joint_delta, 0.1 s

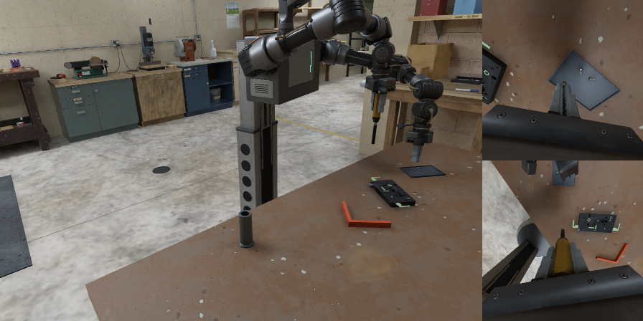R joints 115 0 -107 99 -69 21 130, 470 2 297, 0 2 -100, 87 -50 -1, 28. L joints 78 16 -97 65 -66 -1 116, 611 135 66, 4 -17 -98, 38 91 -15, 3. Torso joints 765. Base. Camera 857 -1283 624, -60 70 -39, 77 63 -5

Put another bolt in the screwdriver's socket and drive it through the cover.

R515492501498506515509472 L502554489594566517305497 B500500500
